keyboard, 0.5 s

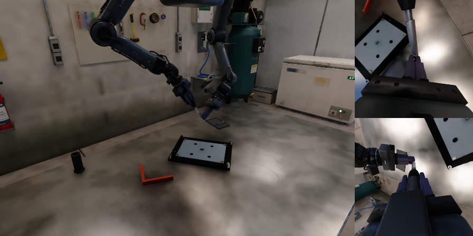R 68 378 1105, 50 83 24, -51 52 -69, 32. L 154 496 1142, -59 73 -36, -26 25 93, 5. Base. Camera 608, 0 40 92, 100 1 0

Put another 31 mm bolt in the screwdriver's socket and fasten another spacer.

R> a1 f1 k17 q28 l8 x10 L> r1 s2 i4 q3 j2 x5
